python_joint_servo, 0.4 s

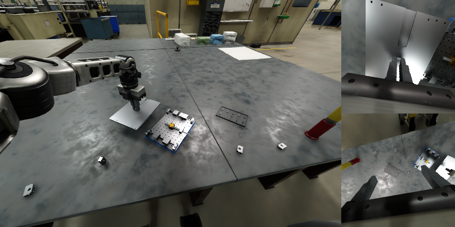R joints -7 136 38 85 -42 112 -155, 336 -323 457, -1 0 -100, 0 100 0, 110. L joints 95 2 -116 40 -67 78 -1, 592 70 76, 0 0 -100, -59 -81 0, 8. Torso joints 328. Base. Head -10 42. Camera 122 -15 448, 73 -13 -67, -18 -98 0
right.servo_j([-0.127, 2.382, 0.660, 1.483, -0.729, 1.963, -2.712])
right.gripper.move(0.110)
left.servo_j([1.656, 0.036, -2.021, 0.701, -1.165, 1.356, -0.024])
left.gripper.move(0.008)
torso.move(0.328)
base.move(0.000, 0.000, 0.000)
head.move(-0.180, 0.740)

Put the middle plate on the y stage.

right.servo_j([-0.126, 2.381, 0.660, 1.485, -0.728, 1.963, -2.710])
left.servo_j([1.595, -0.172, -1.993, 0.400, -1.163, 1.432, -0.197])
left.gripper.move(0.000)
